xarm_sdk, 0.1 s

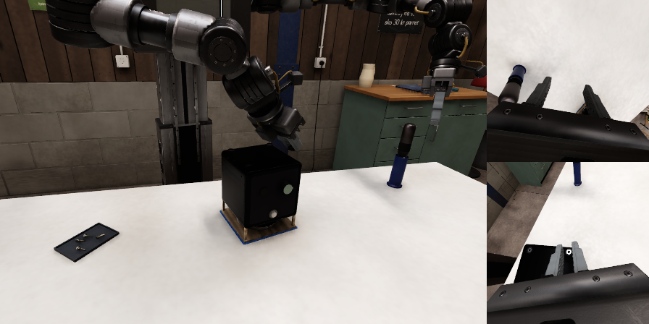R 496 120 230, -22 67 -71, 95 31 0, 17. L 548 541 265, 27 -27 -92, 47 -80 37, 62. Base. Camera 1010 -241 447, -83 38 -40, 41 91 2
right.set_servo_cartesian([496.0, 119.9, 230.2, 179.8, -44.9, 108.4])
right.set_gripper_position(130)
left.set_servo_cartesian([547.6, 541.3, 264.8, 158.1, -5.1, 32.4])
left.set_gripper_position(478)
base.move(0.0, 0.0, 0.0)

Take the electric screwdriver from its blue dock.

right.set_servo_cartesian([496.3, 119.3, 231.0, 179.9, -44.9, 108.3])
right.set_gripper_position(0)
left.set_servo_cartesian([495.3, 570.8, 264.2, 170.5, -3.6, 24.5])
base.move(-0.1, 0.0, 0.0)
